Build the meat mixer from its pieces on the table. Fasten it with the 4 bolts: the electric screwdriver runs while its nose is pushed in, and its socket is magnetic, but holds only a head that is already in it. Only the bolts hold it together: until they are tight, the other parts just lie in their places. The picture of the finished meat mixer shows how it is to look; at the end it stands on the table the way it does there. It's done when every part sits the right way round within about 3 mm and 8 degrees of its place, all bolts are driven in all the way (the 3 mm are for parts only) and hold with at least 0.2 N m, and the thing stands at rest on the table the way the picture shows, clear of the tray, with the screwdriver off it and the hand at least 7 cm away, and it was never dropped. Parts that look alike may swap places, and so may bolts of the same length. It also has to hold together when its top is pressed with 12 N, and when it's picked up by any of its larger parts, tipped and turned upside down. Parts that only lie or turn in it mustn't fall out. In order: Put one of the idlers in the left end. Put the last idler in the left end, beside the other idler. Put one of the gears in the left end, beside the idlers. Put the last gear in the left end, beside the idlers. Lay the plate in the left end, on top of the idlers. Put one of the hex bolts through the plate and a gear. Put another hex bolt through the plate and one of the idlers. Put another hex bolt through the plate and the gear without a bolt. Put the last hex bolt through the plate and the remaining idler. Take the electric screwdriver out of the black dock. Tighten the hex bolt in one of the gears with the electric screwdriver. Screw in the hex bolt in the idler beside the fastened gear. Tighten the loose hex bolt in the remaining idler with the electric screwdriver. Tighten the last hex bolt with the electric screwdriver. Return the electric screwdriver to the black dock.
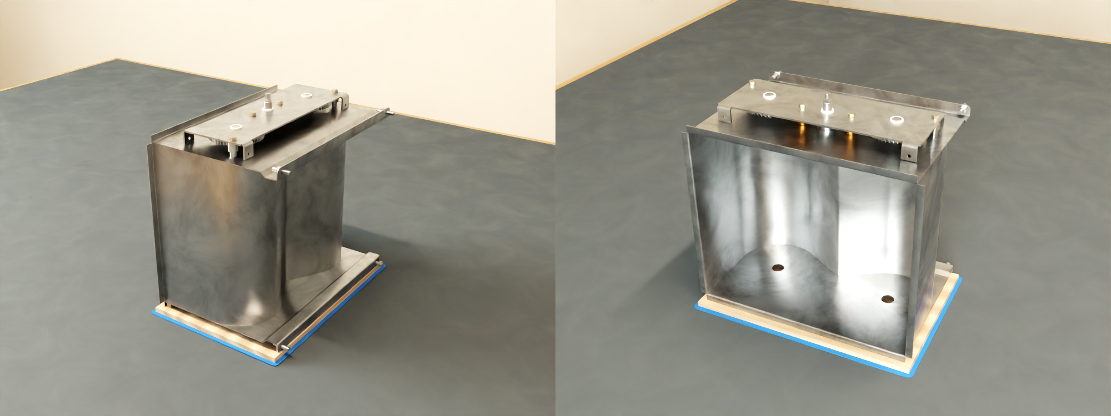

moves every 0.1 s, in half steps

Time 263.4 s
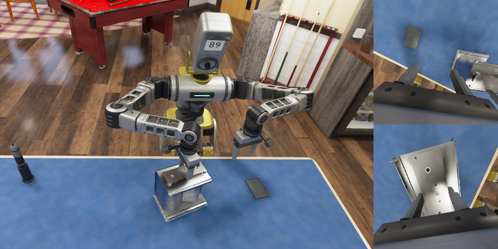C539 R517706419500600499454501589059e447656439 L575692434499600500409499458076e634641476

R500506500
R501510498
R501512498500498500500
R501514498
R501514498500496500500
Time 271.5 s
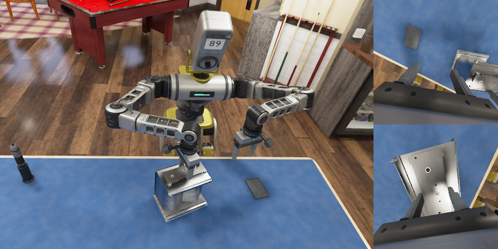C539 R517706419500600499453501588059e447656439 L575692434499600500409499458076e634640476

R500512500
R500514500
R500514500500498500500
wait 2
R500516500
hold
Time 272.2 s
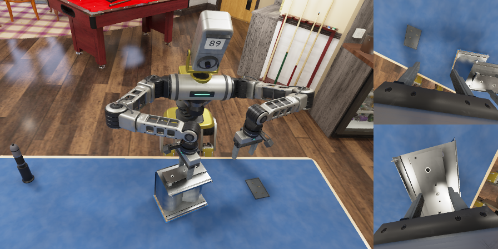C539 R517706419500600499453501588059e447656439 L575692434499600500409499458076e634640476

hold
R500516500500502500500
hold
R500518500503504499500
hold
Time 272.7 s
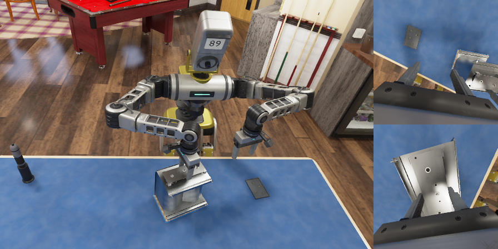C539 R517706419500600499454501589059e447656439 L575692434499600500409499458076e634640476

hold
R500518500500498500500
R500520500500496500500
hold
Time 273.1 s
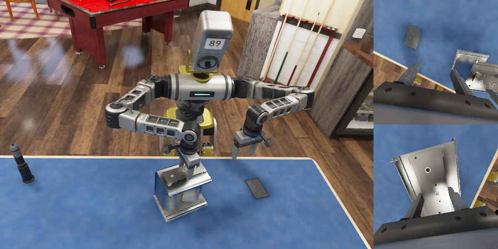C539 R517706419500600499453501588059e447656439 L575691434499600500409499458076e634640476

hold
hold
R500522500
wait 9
R500518500
R500514500
R500510500
R500506500
R500508500
R502510501
R502512501
R502514501500498500500
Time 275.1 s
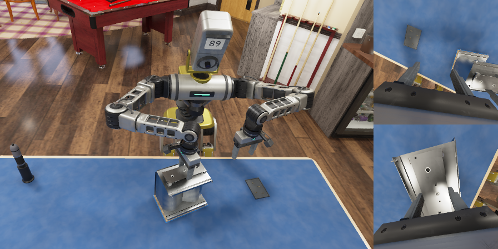C539 R517706419500600499453501588059e447656439 L575691434499600500409499458076e634640476

R502514501500496500500
hold
R502516501
R502516501501500498500
R502516501501502498500
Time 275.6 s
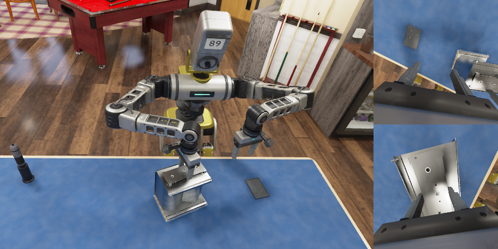C539 R517706419500600498452502588059e447656439 L575691434499600500409499458076e634640476

R502516501503506499500
R502516501503506499500
R502516501501504498500
R502518501
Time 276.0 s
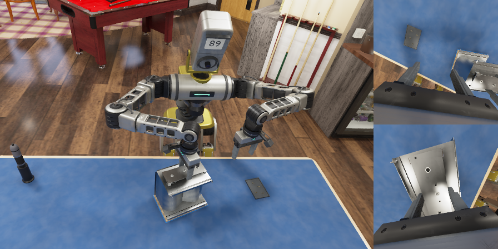C539 R517706419501600499455502589059e447656439 L575692434499600500409499458076e634640476

R502518501500500500500
R500518500502496501500
R500518500503494499500
R500520500
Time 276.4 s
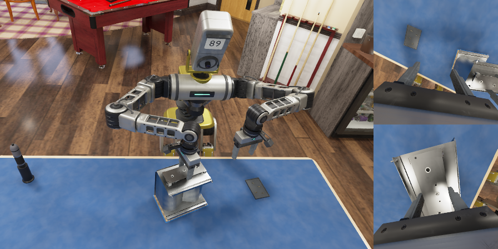C539 R517706419501600499453501588059e447656439 L575691434499600500409499458076e634640476

hold
hold
hold
R500522500500502500500
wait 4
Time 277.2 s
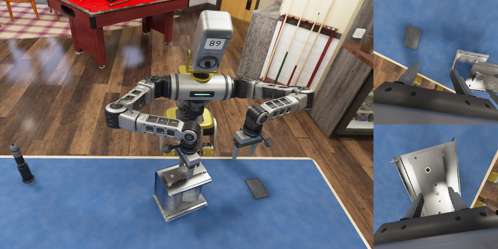C539 R517706419500600499454502589059e447656439 L575692434499600500409499458076e634640476

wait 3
R500520500
R500516500
R500512500
R500506500
hold
R498510499
R498512499500498500500
R498514499
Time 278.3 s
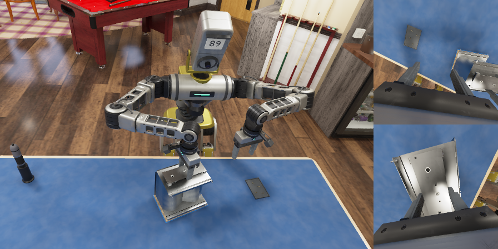C539 R517706419501600499453502588059e447656439 L575691434499600500409499458076e634640476

R498514499502496501500
hold
hold
R498516499
R498516499500502500500
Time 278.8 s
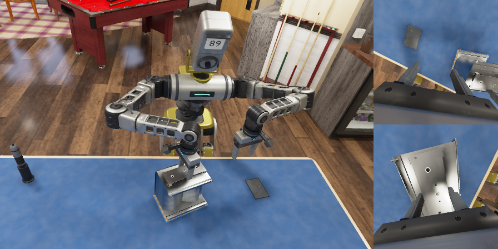C539 R517706419501600499452501588059e447656439 L575691434499600500409499458076e634640476

R498516499500504500500
R498516499500506500500
R498518499500506500500
hold
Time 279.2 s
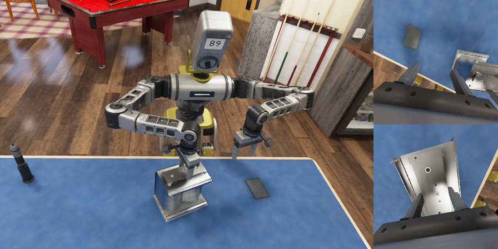C539 R517706419501600498455502589059e447656439 L575691434499600500409499458076e634640476

hold
R500518500502498501500
R500520500502494501500
hold
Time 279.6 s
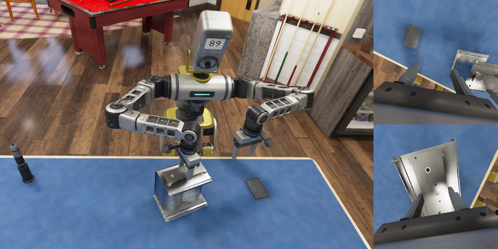C539 R517706419500600499453501588059e447656439 L575691434499600500409499458076e634640476

hold
hold
R500522500
hold
R500522500501502498500
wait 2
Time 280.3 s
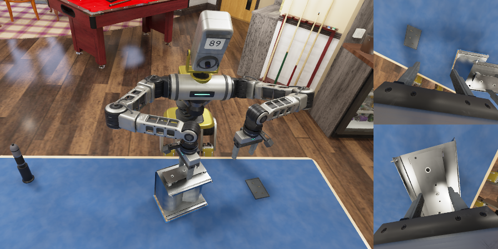C539 R517706419501600499453502588059e447657439 L575691434499600500409499458076e634640476

R500522500502500501500
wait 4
R500518500
R500514500
R500510500
R500506500
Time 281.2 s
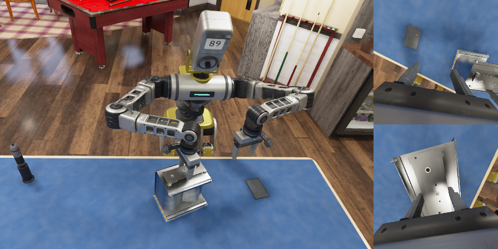C539 R517706419500600499453501588059e447656439 L575692434499600500409499458076e634640476

R499508502
R499510502
R499512502500498500500
R499514502
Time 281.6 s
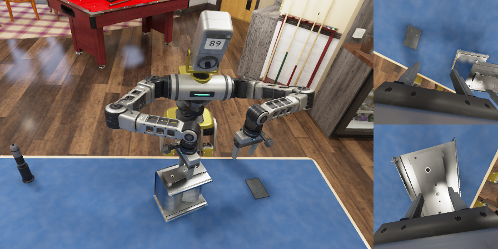C539 R517706419501600498453502588059e447657439 L575691434499600500409499458076e634640476

R499514502502496501500
R499516502
hold
hold
R499516502501504498500
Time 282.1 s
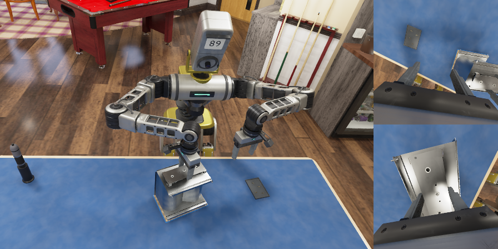C539 R517706419500600499452501588059e447657439 L575692434499600500409499458076e634640476

hold
R499518502502506501500
R499518502502506501500
hold
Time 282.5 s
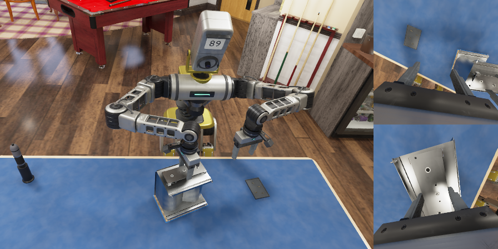C539 R517706419501600498455502589059e447657439 L575692434499600500409499458076e634640476

R500518500502498501500
R500518500502496501500
R500520500502494501500
hold
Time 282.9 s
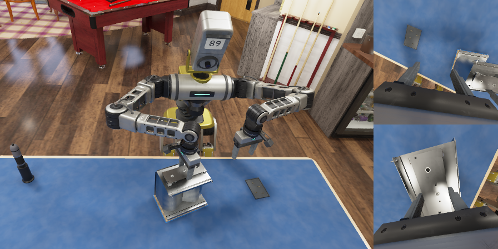C539 R517706419500600499453501588059e447657439 L575691434499600500409499458076e634640476

hold
R500522500501500498500
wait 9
R500520500
R500518500
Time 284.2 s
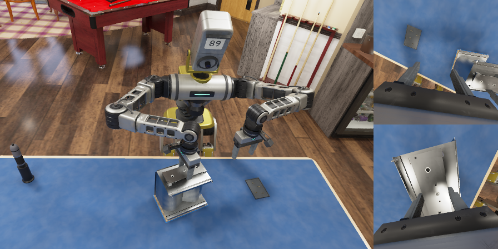C539 R517706419500600499453501588059e447657439 L575691434499600500409499458076e634640476

R500514500e499498502
R500508500
R501506498
R501510498
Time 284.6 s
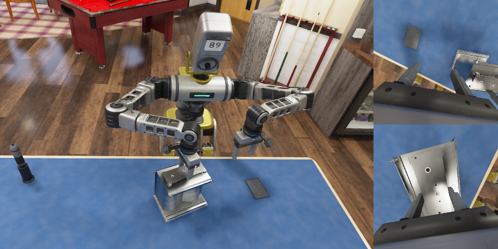C539 R517706419500600499453501588059e447656439 L575692434499600500409499458076e634641476

R501512498
R501514498
R501514498500498500500
R501516498500496500500
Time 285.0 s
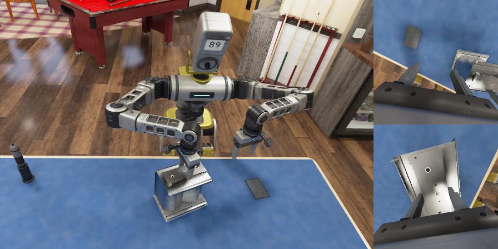C539 R517706419500600499452501588059e447656439 L575691434499600500409499458076e634641476

hold
hold
R501516498501502498500
R501518498501504498500
R501518498500506500500
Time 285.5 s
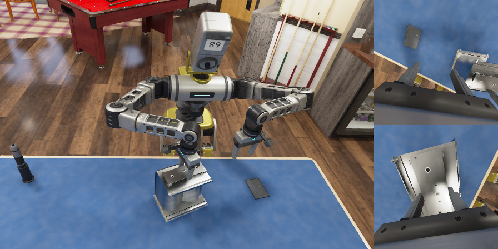C539 R517706419501600499453501588059e447656439 L575691434499600500409499458076e634641476

R501518498500506500500
hold
hold
R501518498501498498500
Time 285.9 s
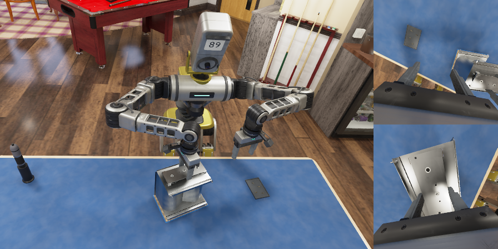C539 R517706419500600499455501589059e447656439 L575691434499600500409499458076e634641476

R500518500501496498500
R500520500500494500500
hold
hold
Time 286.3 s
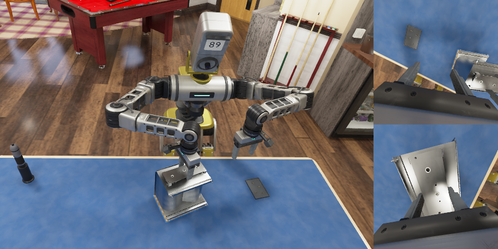C539 R517706419500600498452502588059e447656439 L575691434499600500409499458076e634641476

R500520500503500499500
R500522500503502499500
hold
R500522500500502500500
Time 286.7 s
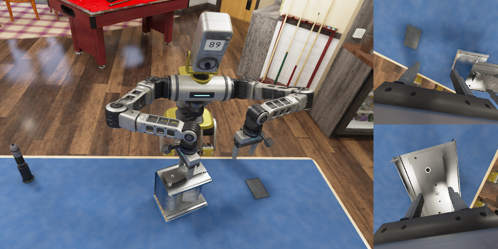C539 R517706419500600499453501588059e447656439 L575691434499600500409499458076e634641476

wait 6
R500518500
R500514500
R500506500
R500500500
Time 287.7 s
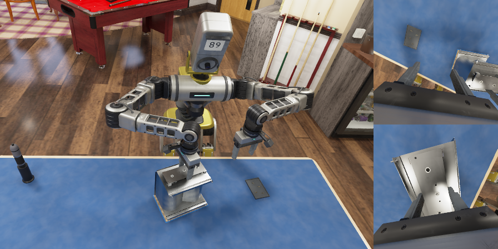C539 R517706419500600499453501589059e447656439 L575692434499600500409499458076e634641476

R500492500
R500484500
R500480500
R499482502
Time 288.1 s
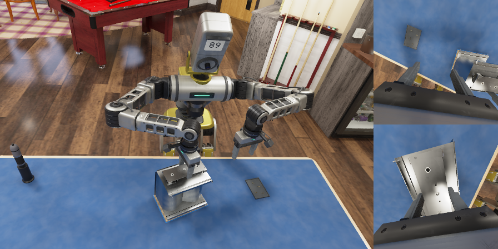C539 R517704419501600499453501589059e447655439 L575691434499600500409499458076e634641476

R494486511
R489490524
R482494538502500501500
R478498545
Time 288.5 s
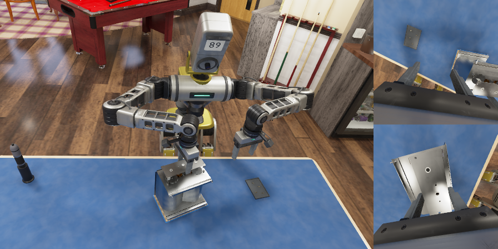C539 R515702423500600499454501589059e444654441 L575692434499600500409499458076e634641476

R481500542
R487500532
R492498518
hold
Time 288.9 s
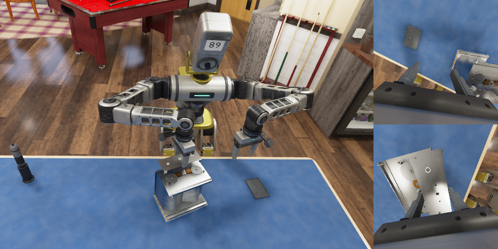C539 R511701430500600499453501589059e440654442 L575692434499600500409499458076e634641476

hold
hold
hold
hold
hold
hold
hold
R500500500
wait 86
R502500496
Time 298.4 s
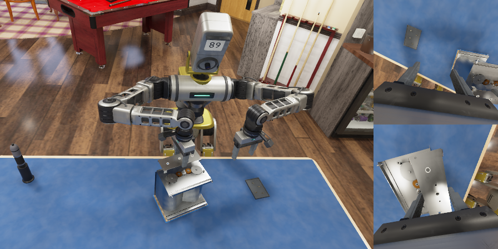C539 R511701430500600500453500589059e440654442 L575692434499600500409499458076e634641476

R507500488
R512502474
R518502462
R520504456499500497500
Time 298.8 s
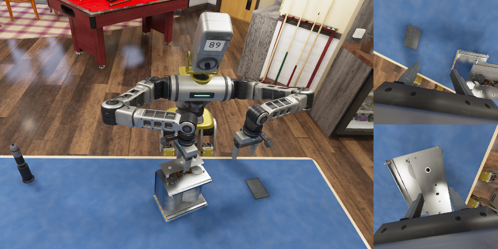C539 R514702424500600500453500588059e444654441 L575692434499600500409499458076e634641476

R520506459
R515508469
R509508484
R503508495
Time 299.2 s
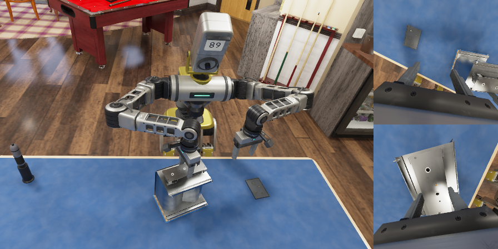C539 R517704419501600500453501588059e447655439 L575692434499600500409499458076e634641476

R500508500
R499508502
R497506501
R498506499
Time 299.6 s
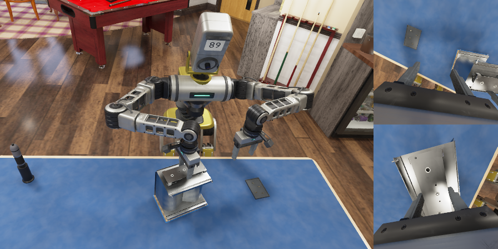C539 R517705419501600499453501588059e447656439 L575692434499600500409499458076e634641476

R500504500
hold
hold
hold
R500500500
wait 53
R502500501
R501502503
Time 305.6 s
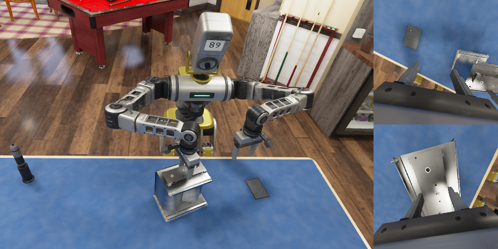C539 R517706419501600500453501588059e447657439 L575692434499600500409499458076e634641476

hold
R500502500
hold
hold
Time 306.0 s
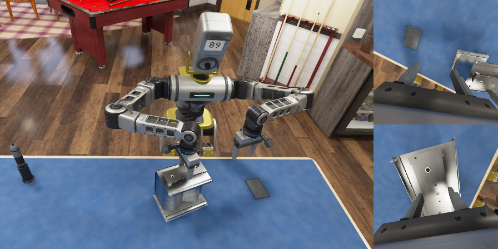C539 R517706419501600500453501588059e447657439 L575692434499600500409499458076e634641476

hold
R500500500
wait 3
R502500501
hold
Re500492500
hold
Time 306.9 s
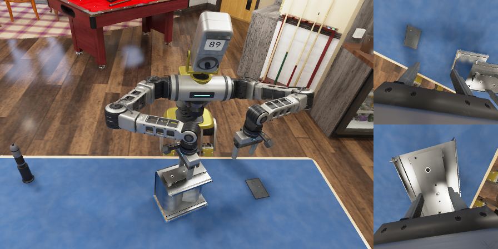C539 R517707419501600499453501588059e447656439 L575691434499600500409499458076e634641476

R500500500
hold
L500500500
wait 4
R500500500
R500502500
hold
hold
hold
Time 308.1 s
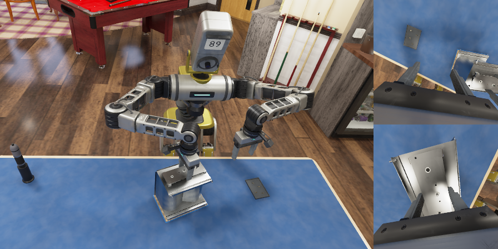C539 R517707419501600500453501588059e447656439 L575692434499600500409499458076e634641476

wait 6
R500502500
R500504500
R500506500
hold
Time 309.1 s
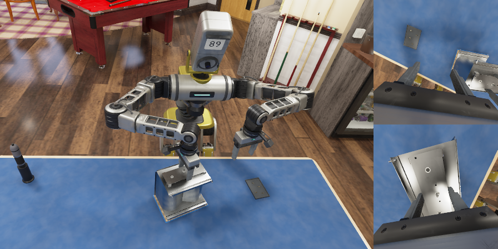C539 R517708419501600499453501588059e447656439 L575692434499600500409499458076e634641476

R500504500
R500504500500498500500
hold
R500504500
hold
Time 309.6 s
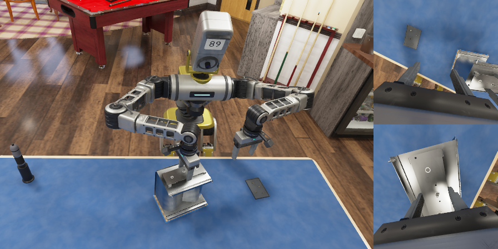C539 R517708419501600499453501588059e447657439 L575692434499600500409499458076e634641476

hold
R500504500499502502500
hold
R500504500500502500500
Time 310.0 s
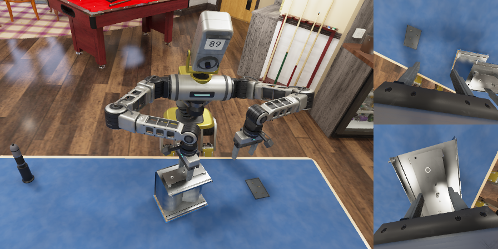C539 R517708419501600499454501589059e447657439 L575692434499600500409499458076e634641476

hold
hold
hold
R500504500500498500500
hold
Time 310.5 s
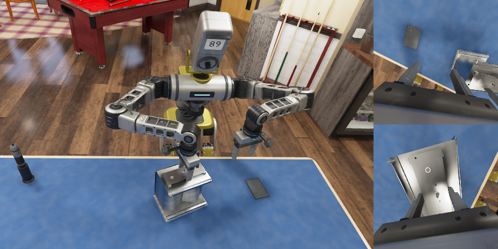C539 R517708419501600499454501589059e447657439 L575692434499600500409499458076e634641476

hold
R500504500
hold
hold
hold
R500504500
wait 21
R500504500
hold
hold
hold
hold
hold
hold
hold
hold
hold
hold
hold
hold
hold
hold
hold
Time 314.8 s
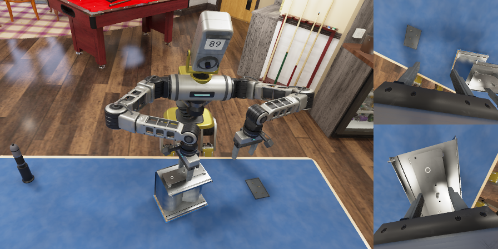C539 R517709419501600498453502588059e447657439 L575692434499600500409499458076e634641476

hold
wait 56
R500504500503500499514 L504502500500500500495
R500504500503500499512 L512506500500498500500
R500502500502500501504 L524518502500494500471
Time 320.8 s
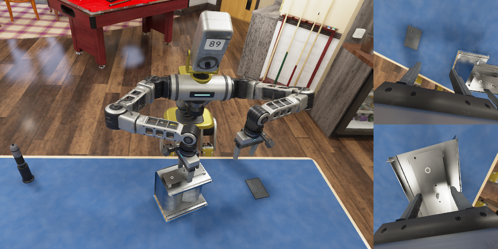C539 R517709419501600499453501588071e447657439 L577693434499600500410499457056e635641476

R500498500500500500500 L538532505500490500500
L552548506500486500470
R500498500 L561562506500482500500
R500498500 L563572505500480500497
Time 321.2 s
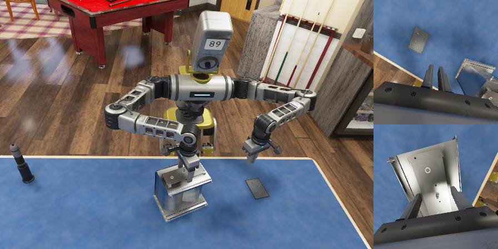C539 R517709419501600499453501588072e447657439 L588704435499600500415499447009e642647482

L562578507500480500500
R500492500 L561580506500478500500
R497482501 L561580506500478500500
R487470499500504500500 L561580506500478500500e521528532
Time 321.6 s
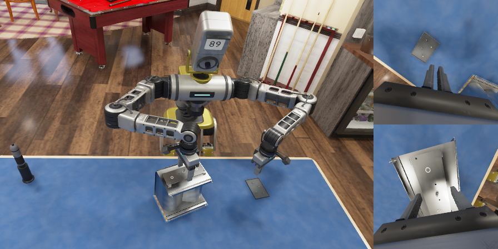C539 R516706419501600499454501589072e447656439 L601721437499600500425499434010e649655489

R467458498500510500500 L558582507500478500500
R445452497500516500500 L552576506500480500500
R425452495500522500500 L545568504500484500500
R409458496502528501500 L535554503498488499500
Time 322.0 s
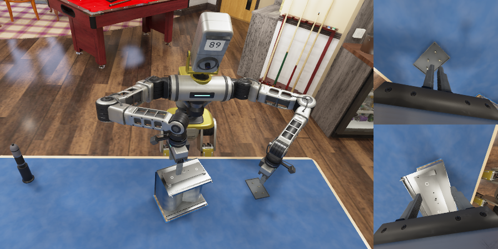C539 R503696418501600499466501594072e438653444 L612736438499600500434499425010e652661494

R398466494502532501500e431488547 L521538503498492499500
R396472493502532501500 L511520501
R395478492500532500500 L504508500501498498500
R395484492502532501500
